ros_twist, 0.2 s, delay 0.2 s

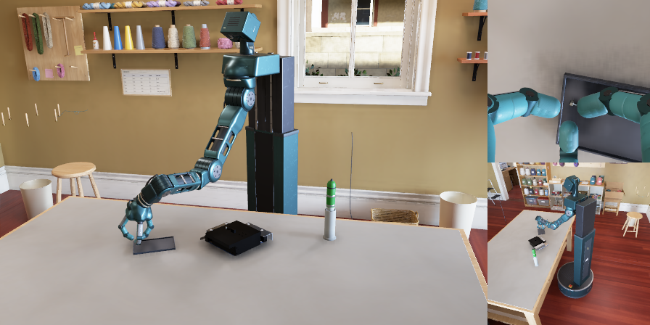R 645 13 779, 15 -11 -98, -54 82 -18, 19, tips 0 -18 137, 16 9 137, -15 9 136. Base. Camera 1427 1352 1548, -68 -67 -30, -70 71 -3

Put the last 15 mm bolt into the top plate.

twist: {linear: {x: 0.000, y: -0.001, z: -0.012}, angular: {x: 0.00, y: 0.00, z: 0.00}}
gripper: {position: 0.012}
thumb: {thumb_x: 0.000, thumb_y: 0.018, thumb_z: -0.002}
index: {index_x: -0.019, index_y: -0.009, index_z: -0.005}
middle: {middle_x: 0.015, middle_y: -0.009, middle_z: -0.002}
cmd_vel: {linear: {x: 0.000, y: 0.000}, angular: {z: 0.00}}
